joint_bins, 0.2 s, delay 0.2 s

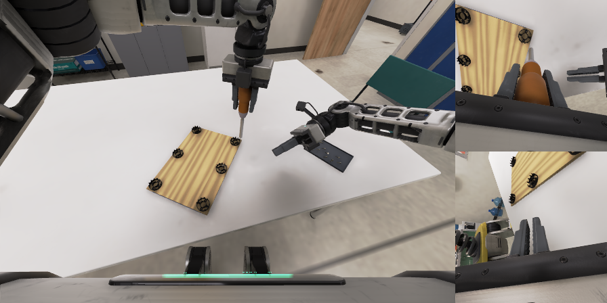R joints 77 54 -104 83 -26 69 -57, 408 -156 83, -30 84 -45, 71 -12 -69, 7. L joints 109 -2 -109 63 -64 82 42, 487 -47 194, -1 0 -100, -31 -95 0, 37. Torso joints 352. Base. Head 0 52. Camera 115 0 458, 62 0 -79, 0 -100 0

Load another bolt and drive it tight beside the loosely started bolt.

151 130 102 129 115 124 212 20 122 124 120 119 129 122 116 62 136 128 128 128 128 128
